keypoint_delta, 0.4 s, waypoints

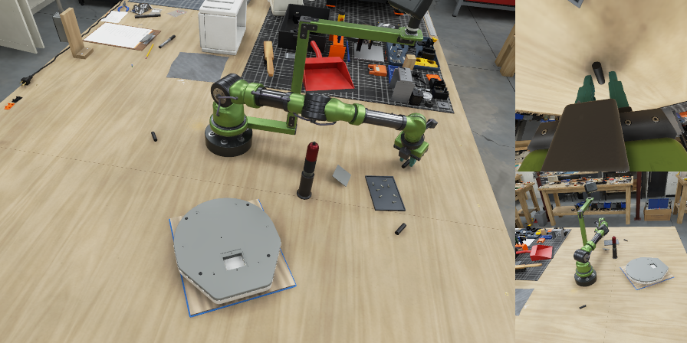R 563 872 966, 29 91 30, -72 0 70, 26. Camera 896, 3 70 71, 100 -5 0

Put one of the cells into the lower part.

R501505499503499497497499503
